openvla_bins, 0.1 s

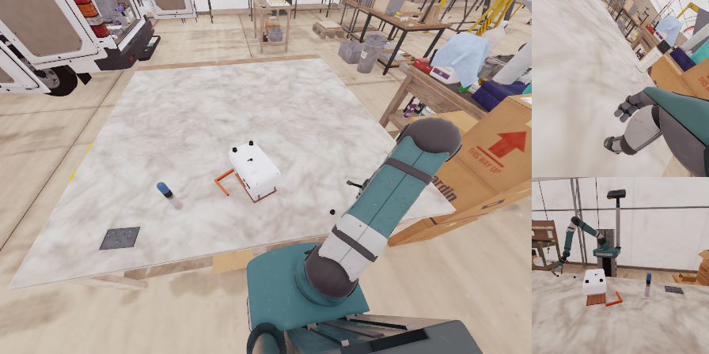R 487 86 914, -1 59 81, 67 -59 44, 40, tips 15 19 124, 24 74 125, 7 74 125. Base. Camera 846, 0 -59 -80

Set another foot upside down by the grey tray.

139 136 127 128 132 133 107 128 128 128 128 128 128 128 128 128 128 128 128
